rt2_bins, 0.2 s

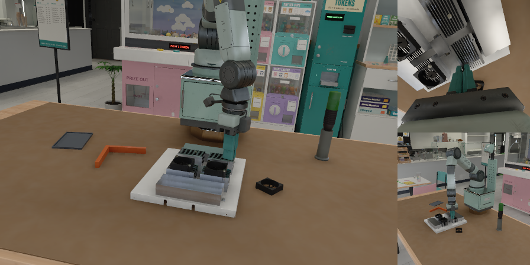R 376 94 81, 0 0 -100, -94 33 0, 6. Camera 1210 152 428, -93 -17 -33, -20 98 7

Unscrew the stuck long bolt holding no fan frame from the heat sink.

0 128 128 128 128 128 143 255
